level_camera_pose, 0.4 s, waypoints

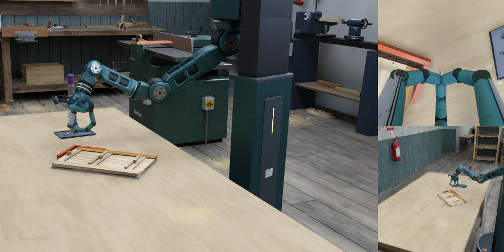R -404 531 1857, -10 99 7, 39 -3 92, 1, tips 0 -9 135, 8 5 135, -7 4 134. Base. Camera 593, 1 26 97, 100 -3 0
R399633714490599507539497592001t500500500i500500500m500500500 B500500500

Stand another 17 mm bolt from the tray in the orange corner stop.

R407632708506600497554499584000t500503497i495498496m501499500
